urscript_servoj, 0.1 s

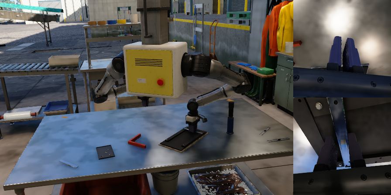R joints 65 29 -121 115 48 -64 -155, 303 -110 37, -1 0 -100, -97 24 1, 23. L joints 13 48 -35 129 48 -103 112, 340 259 159, 0 0 -100, 86 -50 0, 8. Torso joints 430. Base. Camera -1326 -626 819, 84 44 -31, 45 -89 -5
servoj([1.1282, 0.5132, -2.1102, 2.0047, 0.8435, -1.1223, -2.7022]) # right
rq_move(193) # right
servoj([0.2309, 0.8359, -0.6172, 2.2552, 0.8375, -1.8030, 1.9584]) # left
rq_move(234) # left
set_torso([0.430])
set_base([0.000, 0.000, 0.0000])

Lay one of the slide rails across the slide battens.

servoj([1.1247, 0.5125, -2.1120, 2.0011, 0.8403, -1.1207, -2.7016]) # right
rq_move(157) # right
servoj([0.2308, 0.8356, -0.6166, 2.2555, 0.8378, -1.8030, 1.9596]) # left
rq_move(231) # left
